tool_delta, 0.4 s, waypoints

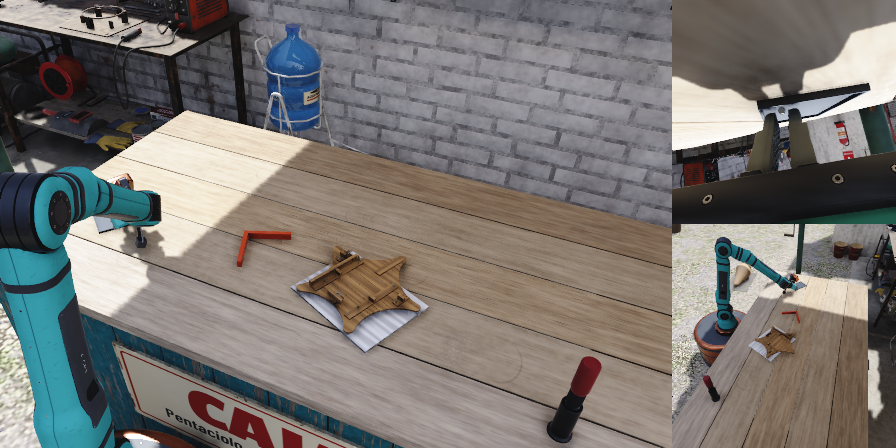R -592 951 1262, -54 57 62, -75 0 -66, 11. Base. Camera 1732, 1 61 79, 100 -2 0

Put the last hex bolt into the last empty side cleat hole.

R503500502500500500489
